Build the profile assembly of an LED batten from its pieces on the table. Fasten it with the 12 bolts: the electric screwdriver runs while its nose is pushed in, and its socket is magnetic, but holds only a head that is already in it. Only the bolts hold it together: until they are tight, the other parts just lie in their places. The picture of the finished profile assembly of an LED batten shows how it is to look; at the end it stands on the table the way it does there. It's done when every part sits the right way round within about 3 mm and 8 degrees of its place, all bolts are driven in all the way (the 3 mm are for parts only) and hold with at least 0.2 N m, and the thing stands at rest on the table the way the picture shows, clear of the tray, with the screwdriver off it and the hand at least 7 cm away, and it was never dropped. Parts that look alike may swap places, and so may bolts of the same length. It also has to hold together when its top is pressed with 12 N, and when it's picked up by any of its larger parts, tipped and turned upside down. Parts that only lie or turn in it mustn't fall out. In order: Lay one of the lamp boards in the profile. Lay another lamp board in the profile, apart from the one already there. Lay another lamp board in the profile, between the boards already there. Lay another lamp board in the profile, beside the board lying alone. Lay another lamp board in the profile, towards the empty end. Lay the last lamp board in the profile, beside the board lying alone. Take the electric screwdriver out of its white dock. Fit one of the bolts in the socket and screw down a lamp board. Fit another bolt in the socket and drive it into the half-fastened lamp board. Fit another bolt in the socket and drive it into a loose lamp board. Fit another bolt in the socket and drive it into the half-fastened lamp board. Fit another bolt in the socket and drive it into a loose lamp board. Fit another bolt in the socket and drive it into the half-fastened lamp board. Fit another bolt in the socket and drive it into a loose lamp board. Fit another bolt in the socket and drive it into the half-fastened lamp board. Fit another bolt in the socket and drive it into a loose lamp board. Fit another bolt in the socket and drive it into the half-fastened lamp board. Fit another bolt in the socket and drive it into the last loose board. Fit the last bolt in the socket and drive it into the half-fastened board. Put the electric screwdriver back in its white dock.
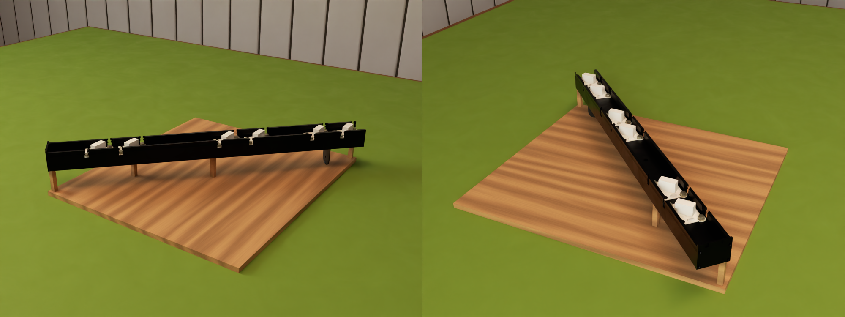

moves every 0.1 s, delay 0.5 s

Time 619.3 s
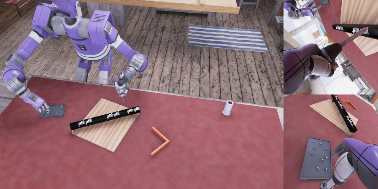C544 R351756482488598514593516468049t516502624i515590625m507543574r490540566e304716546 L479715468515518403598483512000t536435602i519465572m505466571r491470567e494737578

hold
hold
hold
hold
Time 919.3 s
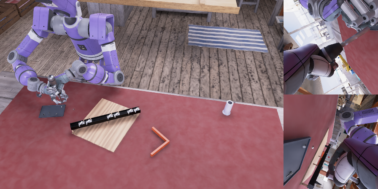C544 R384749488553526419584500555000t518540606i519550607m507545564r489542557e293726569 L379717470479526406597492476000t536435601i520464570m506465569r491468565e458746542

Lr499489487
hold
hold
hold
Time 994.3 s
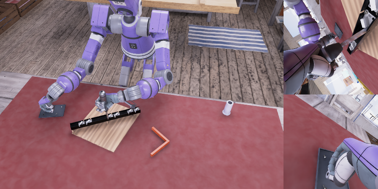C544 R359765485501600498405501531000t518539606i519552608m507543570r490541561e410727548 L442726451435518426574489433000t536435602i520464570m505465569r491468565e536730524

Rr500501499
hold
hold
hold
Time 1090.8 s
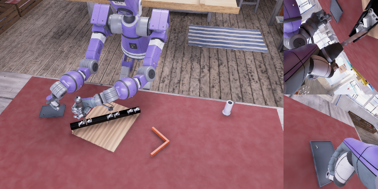C544 R372758484505600495422507562000t518539606i519551608m507545565r490542558e419720539 L415725440449516415585491448000t536437603i520464570m506465569r491468565e509721520

hold
hold
Rt500504499
hold
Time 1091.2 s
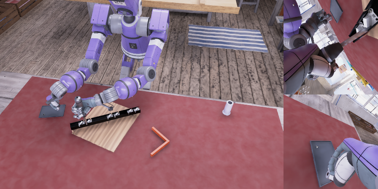C544 R372758484505600495422507562000t518539606i519551608m507545565r490542557e419720539 L415725440449516415585491448000t536437603i520464570m506465569r491468565e509720520

hold
Ri501495496
hold
hold
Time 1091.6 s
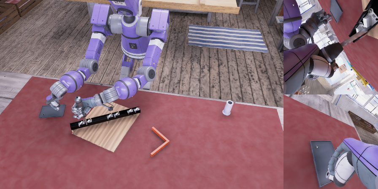C544 R372758484505600495422507562000t518539606i519551608m507545565r490542557e419720539 L415725440449516415585491448000t536437603i520464570m506465569r491468565e509720520

hold
hold
Lm500491490
hold
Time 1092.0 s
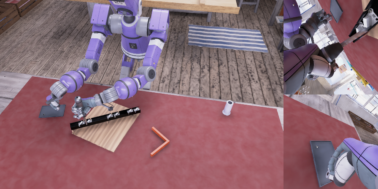C544 R372758484505600495422507562000t518539607i519552608m507545565r490542557e419720539 L415725440449516415585491448000t536437603i520464570m506465569r491468565e509720520

hold
hold
hold
L500504501
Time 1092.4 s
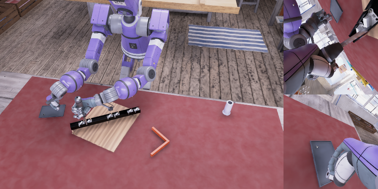C544 R372758484505600495422507562000t518539607i519552608m507545565r490542557e419720539 L415725440449516415585491448000t536437603i520464570m506465569r491468565e509720520

Rt500503499 L500500501
Ri501494496 L497497502498501498500e504498497
L492498506495501494500e505494494
L489499509492500491500e505491493
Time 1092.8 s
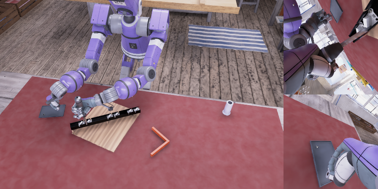C544 R372758484505600495422507562000t518539607i519552608m507545565r490542557e419720539 L415725440449516415585491448000t536437603i520464570m505465569r491468565e509721520

L487499511491500489500e502489494
L487500511491500489500
L486501511491500488500e495490497
L486502510492500488500e495487495
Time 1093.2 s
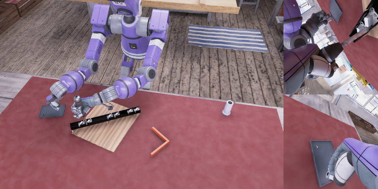C544 R372758484505600495422507562000t518539607i519551608m507545565r490542557e419720539 L414724440449516415584488447000t536437603i520464570m505465569r491469565e509720520

L486503510492500489500e493487496
L489502509493500490500e492488498
L492499505
L498496501501500499500e501492496
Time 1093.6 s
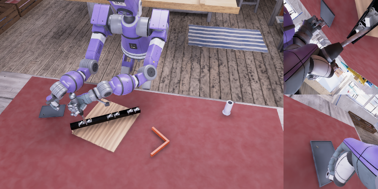C544 R372758484505600495422507562000t518539607i519551608m507545565r490542557e419720539 L409725445452512413580467451000t536437603i520464570m505465569r491468565e510717517

R500500500 L503487498504500504500e508490492
L507480496507500508500r500489488
L509478494509500510500
L512479491509501511500
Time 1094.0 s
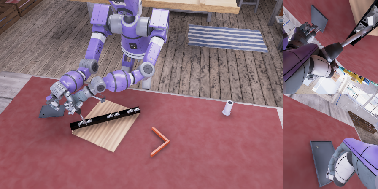C544 R372758484505600495422507562000t518539607i519551608m507545565r490542557e419720539 L403726449453508412574449456000t536437603i520464570m506465569r491468565e507711516

L514476489510501513500
L516476489511500513500
L515476490510500513500
L512482492508501510500
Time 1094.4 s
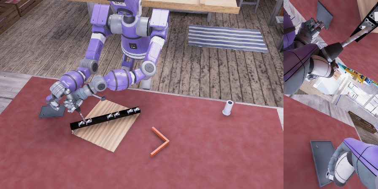C544 R372758484505600495422507562000t518539607i519551608m507545565r490542557e419720539 L405720448452510413578458453000t536437603i520464570m506465569r491468565e509708514

L506491496505501505500
Lr499489487
hold
hold
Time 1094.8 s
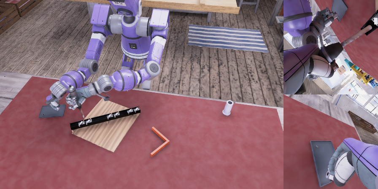C544 R372758484506600495422507562000t518539607i519551608m507545565r490542557e419720539 L411710443450513415583482448000t536437603i520464570m506465569r491468565e514707511

hold
Lm499491490
hold
hold
Lm500491490
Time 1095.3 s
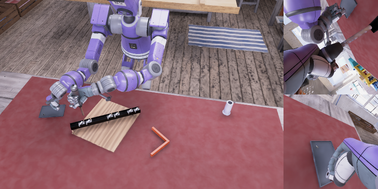C544 R372758484505600495422507562000t518539607i519551608m507545565r490542557e419720539 L413707441448514416584491446000t536437603i520464570m506465569r491468565e516707511

hold
hold
hold
Li501492487r499489487
hold
hold
hold
hold
hold
Lm501491490
hold
hold
hold
Lm500491490
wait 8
Lr498489488
hold
hold
hold
hold
Lr499489487
hold
hold
hold
Lr500489488
R500495501 Li502492488m499491490
R500487501
R500474500
R499460500e506485490
R499454500e515479485 Lm500491490
R501453500e517474484
R501461500e513477487 Lr499489487
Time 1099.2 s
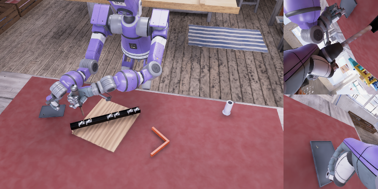C544 R372757484506600495422507562000t518539607i519551608m507545565r490542557e419720539 L413707441448514416584491446000t536437603i520464570m505465569r491468565e516707511

R500475500
R500487500e503491496
hold
Lm501491490
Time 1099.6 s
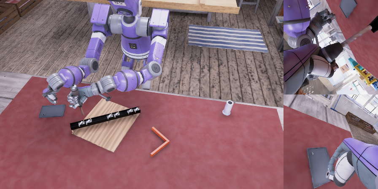C544 R371742484506600495422508562000t518539607i519551608m507545565r490542557e422714535 L413707441448514416584491447000t536437603i520464570m505465569r491468565e516707511

hold
hold
hold
hold
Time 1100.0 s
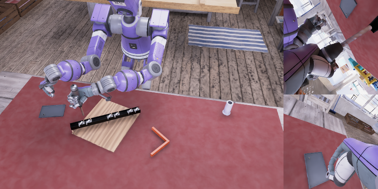C544 R372729484506600495422508562000t518539607i519551608m507545565r490542557e425707531 L413707441448514416584491446000t536437603i520464570m505465569r491468565e516707511

hold
hold
hold
Lm500491489
hold
hold
hold
hold
Li501492487m499491490
hold
hold
hold
hold
hold
Lm500491490
hold
hold
hold
Lm501491490
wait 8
Lm500491489
hold
hold
hold
hold
hold
hold
R500500501
R503499504502503499500e505495497
R506499508504508497500e511487494 Li502492488m499491490
R512499513506515495500e516475490
R518499519508521492500e518464489
R521499521509522490500e515459490
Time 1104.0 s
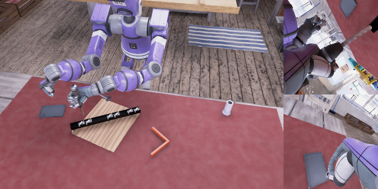C544 R372729484505600495422507562000t518539607i519551608m507545565r490542557e426707531 L413707441448514416584491446000t536437603i520464570m506465569r491468565e516707511

R522500523509523489500e509458493
R522501523508523488500e502460496 Lm500491490
R522501522507523487500e497460498
R522502523506524486500e493463500
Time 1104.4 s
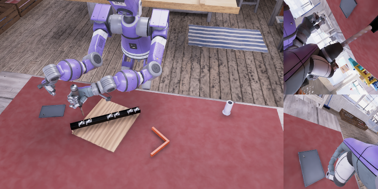C544 R374729488510600499431507572000t518539607i519551608m507545565r490542557e430701528 L413707441448514416584491447000t536437603i520464570m505465569r491468565e516707511

R521501522505525486500e489467502
R520501521503525485500e486470504
R520503521502525484500e485473505 Le502500499
R519504518500526484500e482472507 Lm501491490
